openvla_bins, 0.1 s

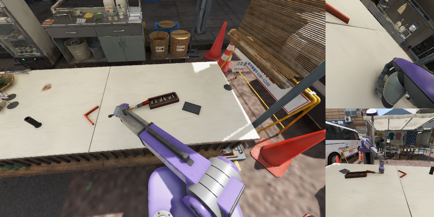R -323 32 1085, 5 50 86, -25 -83 50, 0, tips 18 42 103, 20 52 102, 7 33 74, -8 30 67, -17 31 60. Base. Head -5 54. Camera 1653, 0 -59 -81

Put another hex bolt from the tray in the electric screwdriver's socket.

128 128 128 128 127 126 0 128 128 128 128 128 128 128 128 128 128 128 128 128 128 128 128 128 128 128 128
